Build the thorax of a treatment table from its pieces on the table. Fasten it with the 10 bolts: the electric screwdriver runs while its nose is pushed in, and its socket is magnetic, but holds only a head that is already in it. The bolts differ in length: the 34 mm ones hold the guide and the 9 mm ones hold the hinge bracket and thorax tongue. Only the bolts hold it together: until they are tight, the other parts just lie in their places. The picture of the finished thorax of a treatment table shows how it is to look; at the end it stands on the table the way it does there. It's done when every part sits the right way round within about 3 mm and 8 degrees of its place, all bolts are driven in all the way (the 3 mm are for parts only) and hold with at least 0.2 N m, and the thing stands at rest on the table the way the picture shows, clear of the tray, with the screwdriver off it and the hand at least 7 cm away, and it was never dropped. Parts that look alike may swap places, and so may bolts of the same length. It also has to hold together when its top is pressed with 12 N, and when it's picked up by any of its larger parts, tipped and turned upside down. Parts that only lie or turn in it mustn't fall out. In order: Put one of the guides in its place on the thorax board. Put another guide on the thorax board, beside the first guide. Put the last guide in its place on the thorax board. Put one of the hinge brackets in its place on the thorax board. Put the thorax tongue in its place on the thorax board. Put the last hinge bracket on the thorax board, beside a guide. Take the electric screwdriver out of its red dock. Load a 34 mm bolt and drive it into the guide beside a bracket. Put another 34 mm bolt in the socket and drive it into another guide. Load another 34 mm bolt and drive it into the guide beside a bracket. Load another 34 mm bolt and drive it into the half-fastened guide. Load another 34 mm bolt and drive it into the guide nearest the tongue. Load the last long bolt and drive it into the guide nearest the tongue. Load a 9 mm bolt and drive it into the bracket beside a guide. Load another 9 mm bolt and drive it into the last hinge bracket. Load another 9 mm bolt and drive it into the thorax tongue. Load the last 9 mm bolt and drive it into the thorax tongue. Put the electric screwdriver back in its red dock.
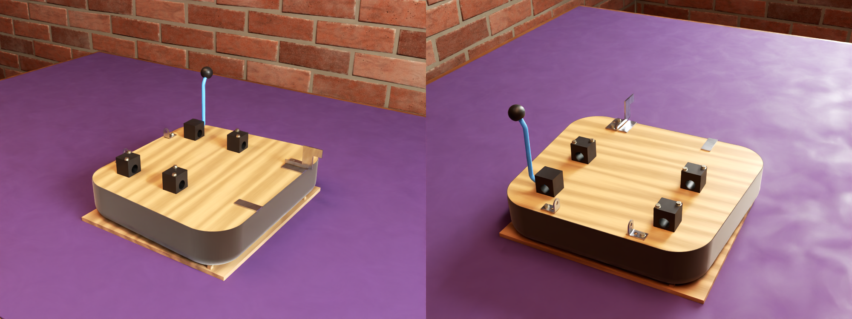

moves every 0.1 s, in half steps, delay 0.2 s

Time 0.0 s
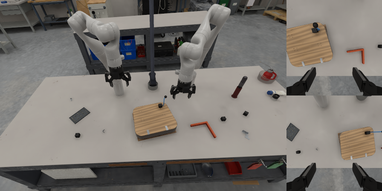C545 R457639413500600500600500503085e402563470 L552662406500600500600500503085e599562466

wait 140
R492508495500506500500 L508504501500494500500
R481518490502516502500 L520510500500486498500
R461532486502528502500 L538522500502472498500
R445544483502540502500 L552530501502462496500
R430556477504550504500 L566538500503452494500
R422562474503556506460 L574542499503446494460
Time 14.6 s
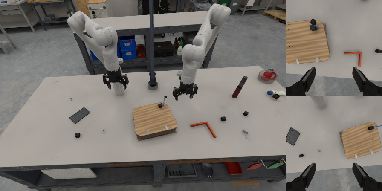C545 R453642411499600501600501492085e402563470 L556665406501600500599499513085e599562467

R418566474501558506500 L581548498503442494500
R422566472499560506500 L578548500503442494500
R422564472501560508500 L576548501501442492500
R424564473501558508500 L578546500501442492500
R425566471499558510500 L580546500501442492500
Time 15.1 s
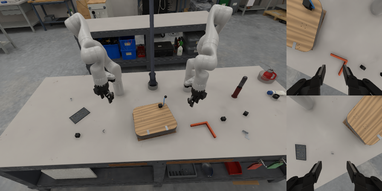C545 R431661404495600506579507439051e399565468 L577678406506600505577492563045e601562466

R423570468499558510500 L584548502499442490500
R423568466497558510500 L584548504499444490500
R419568466497560510500 L580542502499444490500
R423564468497558512500 L580544502499442490500
R425564471497558512500 L580546500497444488500
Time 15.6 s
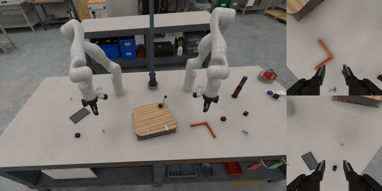C545 R410679396491599510535513407045e394570458 L599690407510599509534488593045e604564462

R425564469495558514500 L582548502497444488500
R423568466497558514500e479540450 L580548504495444487500
R423566466495558514500 L580548502495444485500
R425564469495558514500 L580548500495444485500
R426562475495554514500 L577544497493446487500
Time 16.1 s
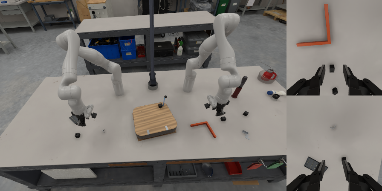C545 R389696387486598515481512403045e389579446 L620703407514598514480489597045e607569453

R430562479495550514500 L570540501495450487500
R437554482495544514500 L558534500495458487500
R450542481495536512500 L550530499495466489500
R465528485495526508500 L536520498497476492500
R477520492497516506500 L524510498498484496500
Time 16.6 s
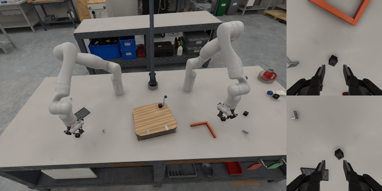C545 R371712382483597518438504422045e385590433 L638714407518597517439497579045e610575442

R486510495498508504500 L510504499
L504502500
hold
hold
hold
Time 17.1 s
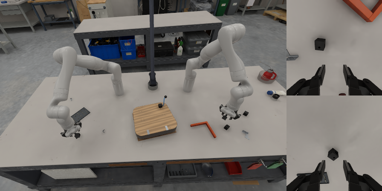C545 R366716380481597518430500429045e385594430 L643716407519597518431500573045e611578439

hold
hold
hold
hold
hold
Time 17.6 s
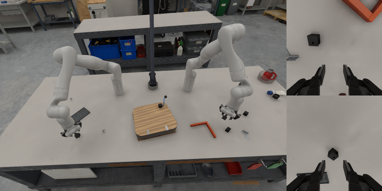C545 R366715380481597518430500429045e385593430 L643716407519597518431500573045e611578439

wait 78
L500500500500500498500
L497500490503500494500
L492500477507502491500
L490502457516504483500
L490502441523504474500
L483506428525506470500e417584407
L481506424527506468492
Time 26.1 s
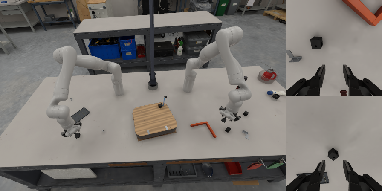C545 R366715380481597518430500429045e385593430 L642716402525594523432501574045e606582433

L484514436525506472500
L493524453520504478500
L502528476512502485500
R500500500 L505526492
L506516501
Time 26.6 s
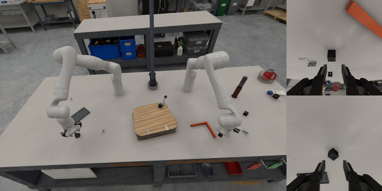C545 R366715380481597518430500429045e385593430 L638718386547579539436500576037e589605413

hold
L500500500
hold
hold
hold
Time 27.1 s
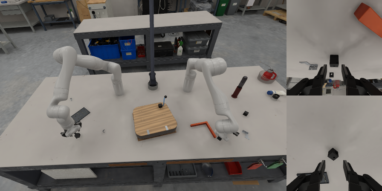C545 R366715380481597518430500429045e385593430 L639722385550577541436501577037e588609410

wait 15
L500502500
L502508502
L504516504
L506522505
L506522503
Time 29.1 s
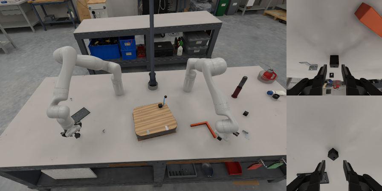C545 R366715380481597518430500429045e385593430 L639723385550577541436501577037e588609410

L506520505
L505514507
L504508502
hold
hold
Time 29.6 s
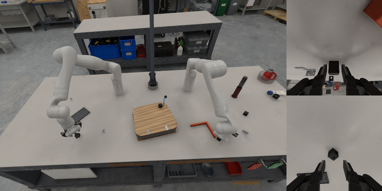C545 R366715380481597518430500429045e385593430 L640728386550576541436501577037e589612408

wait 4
L500500500500500500477
hold
hold
hold
L500500502
hold
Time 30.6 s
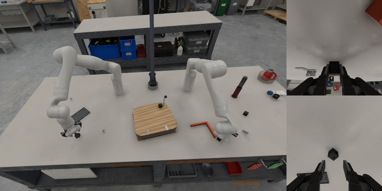C545 R366715380481597518430500429045e385593430 L641728386550577540436501577023e589612408

hold
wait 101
L500498500
L500486500e491492505
L496470502
L474456503497502506500
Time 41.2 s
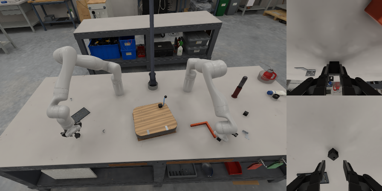C545 R366715380481597518430500429045e385593430 L641728386550577541436501577023e589612408

L449452507495504514500
L421458506490506519500
L403466509488506525500
L395472510487508527500
L397474510485508527500
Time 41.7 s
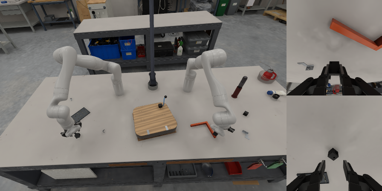C545 R366715380481597518430500429045e385593430 L628717387543583535439499579023e587600416

L394478512486508525500
L394478512486508525500
L396476512485508527500
L398476512485508529500
L395478510485508529500
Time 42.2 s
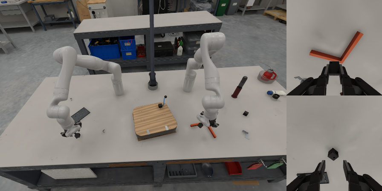C545 R366715380481597518430500429045e385593430 L600711390525595520446496584023e585584431

L391480505485508529500
L389484507487510529500
L389486509487510529500
L388486513487508531500
L388484513485508533500
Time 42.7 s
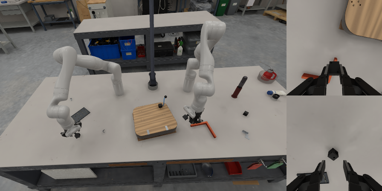C545 R366715380481597518430500429045e385593430 L571706393501600507454495589023e587574443

L390486511485508533500
L392490512487508533500
L390492511487508535500
L388494511487510535500
L384498511488510537500
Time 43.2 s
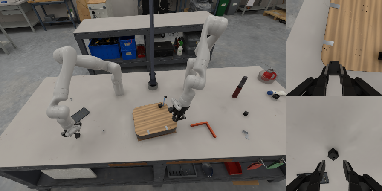C545 R366715380481597518430500429045e385593430 L542702396474596495463495593023e591570449

L384502511488508537500
L386502511486508537500
L388500511484508537500
L397500510487506535500
L405502509487506533500
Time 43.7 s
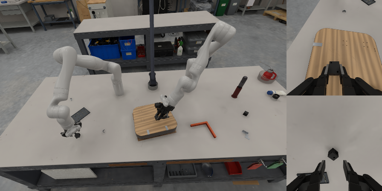C545 R366715380481597518430500429045e385593430 L511702400445582488473496596023e599576440

L421502508487504529500
L439504506490504523500
L463510504494502516500
L486516501
L498512500
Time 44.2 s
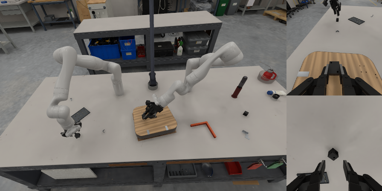C545 R366715380481597518430500429045e385593430 L492702402427567483478500598023e608596419

L500506500
hold
hold
hold
L500500500
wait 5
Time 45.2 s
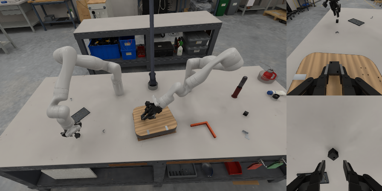C545 R366715380481597518430500429045e385593430 L490704403425564483478500598023e610602415

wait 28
L500504502
L497514506
L495522510e493522485
L495524510500500498500e491522485
L495518506500498498500
L498512504
L500508500
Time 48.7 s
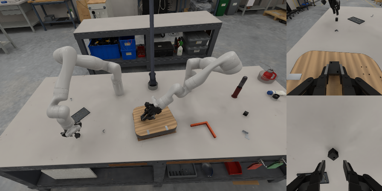C545 R366715380481597518430500429045e385593430 L489709404426565483478500598023e609606413

L500508498
L498508500
L498508502
hold
hold
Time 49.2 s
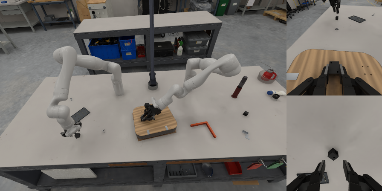C545 R366715380481597518430500429045e385593430 L488711404426565482477500597023e608608411

L500504500
hold
hold
hold
hold
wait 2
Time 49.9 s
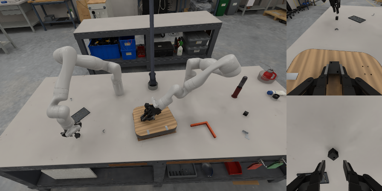C545 R366715380481597518430500429045e385593430 L489711404426565482477500597023e608609411

L500502500500500500514
L500502500502500500509
hold
L500502500500500498500
hold
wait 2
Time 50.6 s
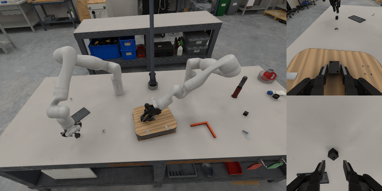C545 R366715380481597518430500429045e385593430 L488711404426565483477500597033e608609411

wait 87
R502502500500494502500 L506492501
R504502500499488506500 L516480504500500500513
R506502501501478512500 L536466503502500500500
R506502503500466520500 L554460507504498498500
R510504505504458524500 L576470503510492497500
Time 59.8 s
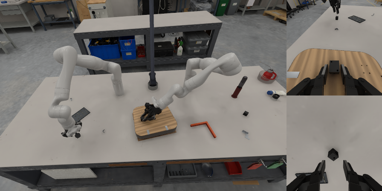C545 R366716380480596518432499427045e386593430 L489710405426565483477500597033e609607412

R511504507505454529492e557482490 L592484507521488494500
R511504507509450533500 L608496503525484492500
R509504507511450535500 L612496505527484493500
R510500505513454533500 L616496507527482491500
R507502507515460534500 L614494507525482490500
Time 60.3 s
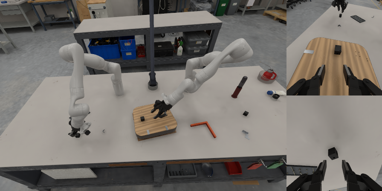C545 R368717381457590510461491408040e399589427 L508703406429569485470491595046e624593426

R504510504515466530500 L614494509525482490500e517446578
R500520502512474523500 L616496505525482490500
R492522501509486515500 L614496505525480490500
R494522499 L614500505525480488500
R494514499 L614504507525480488500
